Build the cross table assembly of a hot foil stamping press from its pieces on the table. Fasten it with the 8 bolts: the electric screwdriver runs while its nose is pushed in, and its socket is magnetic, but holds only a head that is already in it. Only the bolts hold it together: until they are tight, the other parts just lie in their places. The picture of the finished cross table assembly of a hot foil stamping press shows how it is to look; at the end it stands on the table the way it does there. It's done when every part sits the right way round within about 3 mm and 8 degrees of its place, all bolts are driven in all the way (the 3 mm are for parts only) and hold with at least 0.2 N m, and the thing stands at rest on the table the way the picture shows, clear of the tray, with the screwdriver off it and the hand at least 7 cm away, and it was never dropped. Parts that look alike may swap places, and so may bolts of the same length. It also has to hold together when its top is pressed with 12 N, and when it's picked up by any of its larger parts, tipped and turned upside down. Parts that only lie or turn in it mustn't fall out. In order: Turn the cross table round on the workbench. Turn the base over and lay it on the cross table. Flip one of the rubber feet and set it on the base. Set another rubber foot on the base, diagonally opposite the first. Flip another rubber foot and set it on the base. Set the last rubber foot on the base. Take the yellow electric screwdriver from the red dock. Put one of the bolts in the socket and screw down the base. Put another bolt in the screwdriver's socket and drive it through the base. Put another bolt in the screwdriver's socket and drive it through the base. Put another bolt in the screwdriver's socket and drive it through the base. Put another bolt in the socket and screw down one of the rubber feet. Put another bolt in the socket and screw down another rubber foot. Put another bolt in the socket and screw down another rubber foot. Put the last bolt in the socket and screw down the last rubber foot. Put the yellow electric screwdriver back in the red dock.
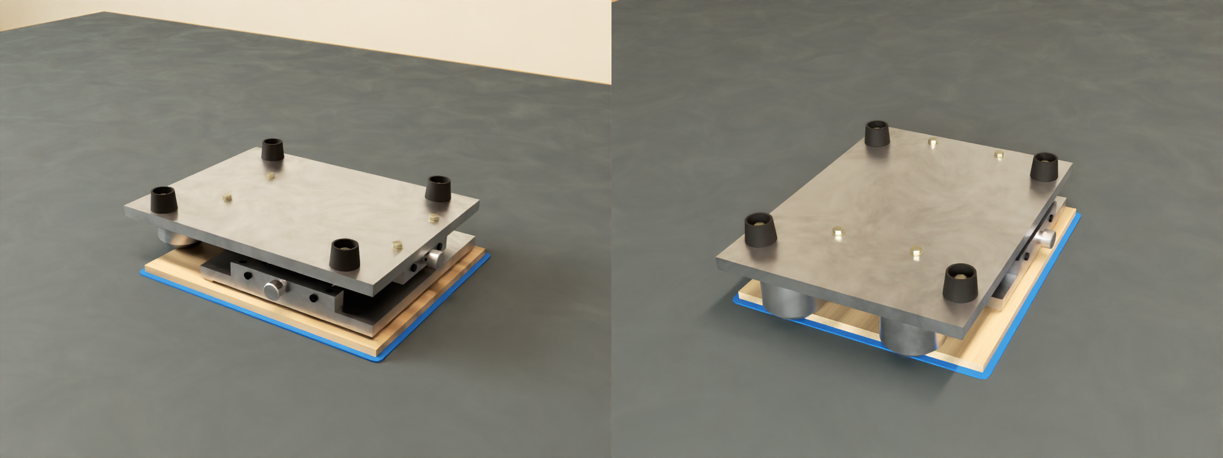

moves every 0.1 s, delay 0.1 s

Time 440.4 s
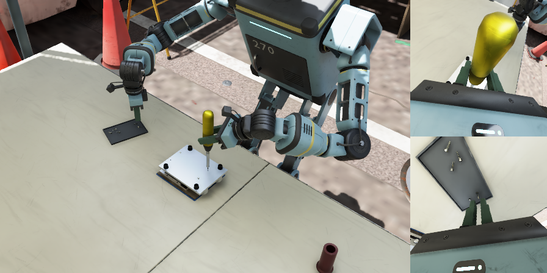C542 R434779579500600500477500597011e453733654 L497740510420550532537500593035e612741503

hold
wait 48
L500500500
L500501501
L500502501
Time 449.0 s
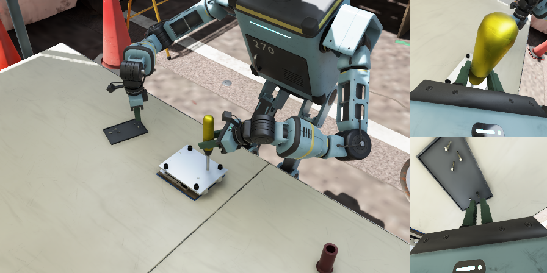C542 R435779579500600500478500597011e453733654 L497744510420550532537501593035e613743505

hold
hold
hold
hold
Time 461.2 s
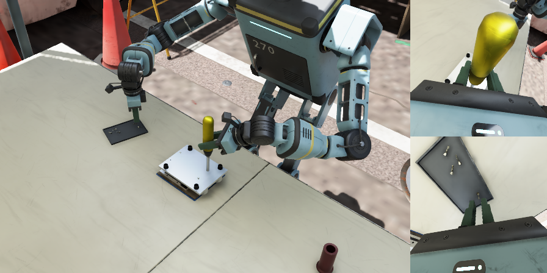C542 R433781579501600499482501598014e453733653 L497745510420550532537501593035e613743505

R500512500
R500509499
R500505499
hold
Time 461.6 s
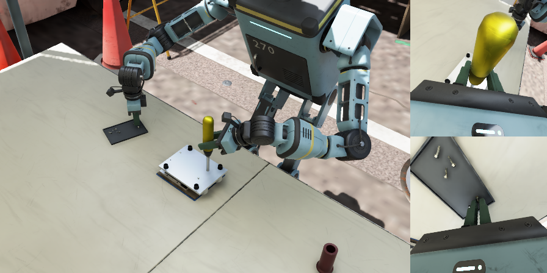C542 R433785579501600499487501599006e454735654 L497745510420551532537501593035e613743505

hold
R499501500500500500493
hold
hold
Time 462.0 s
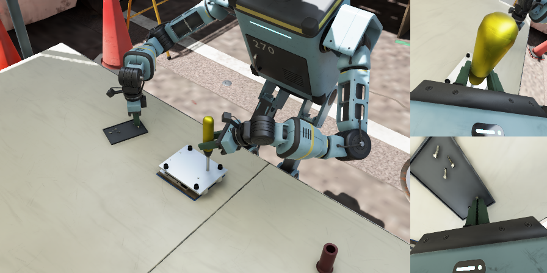C542 R433786579501600499487501599002e454735654 L497745510420550532537501593035e613743505

hold
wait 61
R499499499
R499496499
R500491499
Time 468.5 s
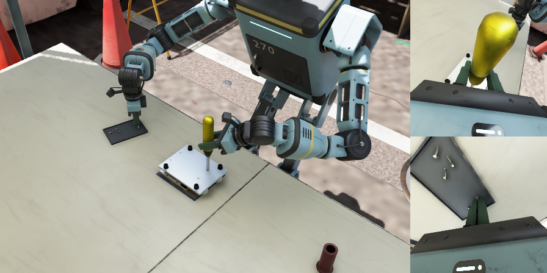C542 R433786579501600499487501599002e454735654 L497745510420550532537501593035e613743505

R502485498499497499500
R504482494497491496500
R508482489493483492500 L501504500
R512485485488475489500 L500500500
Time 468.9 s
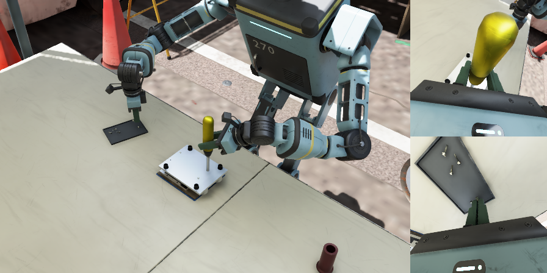C542 R434780578503600497481503598002e453733653 L497745510420550532537501593035e613743505

R516489481482467487500 L500494499
R518492478478462486500 L499487500500500500500
R520491476474461487500 L495478503
R520489476471463490500 L488471509
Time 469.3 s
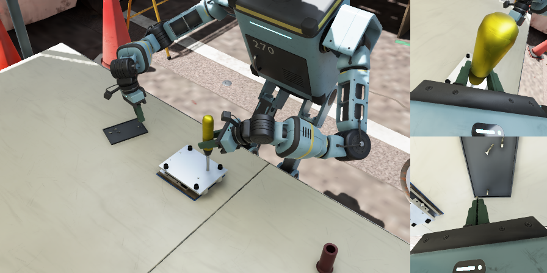C542 R441775570527594481443532576002e453733653 L497743510420551532537500593035e613742504

R519489477467464492500e508512491 L480473518
R518489477465466493500 L473475525
R519489478463469495500 L468478531
R519489478460472497500 L465480533
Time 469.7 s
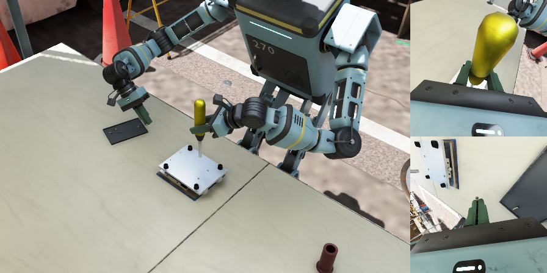C542 R449769560555575463424563515002e455737649 L488732517420551532537501593035e602738503

R518488478458475499500 L465480534
R518488478456478500500 L466479533
R518488478455482501500 L466479533
R516488479455485502500 L467481531
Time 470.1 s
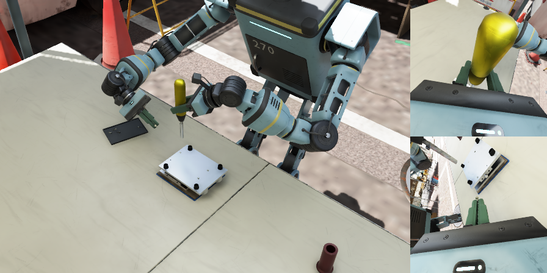C542 R458763550576540449435549442002e463744640 L471722533420551532537500593035e580732508

R513489481459489502500 L472487527
R510491485465493502500 L478494520
R507494490476496501500 L487502512
R505497495486498501500 L494506506
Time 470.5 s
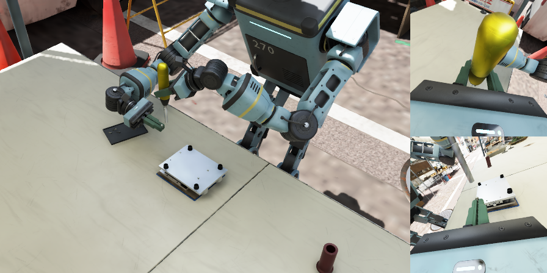C542 R463759543583513446444511418002e467747632 L460718543420551532537501593035e571729512

L498507503
L499504501
R500500500
R500499500500500500500
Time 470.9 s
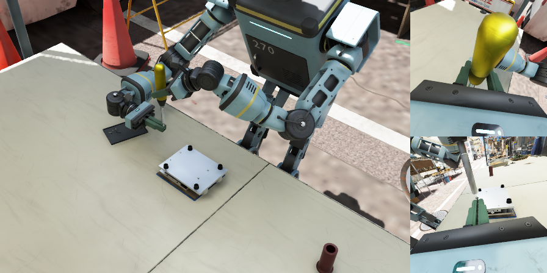C542 R464758542584507446446500416002e469748630 L458721544420550532537501593035e570730514

hold
hold
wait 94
L501500500
L501501500
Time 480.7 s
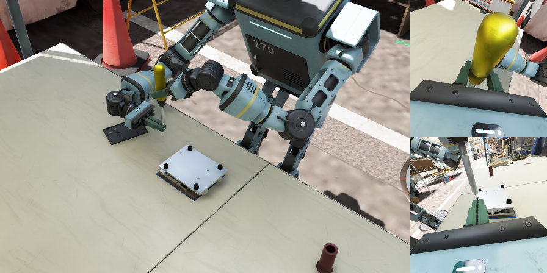C542 R464758542584507446446500416002e468748630 L458721544420550532537501593035e570730514

L501503500
L501503499
L501504500
L500503500
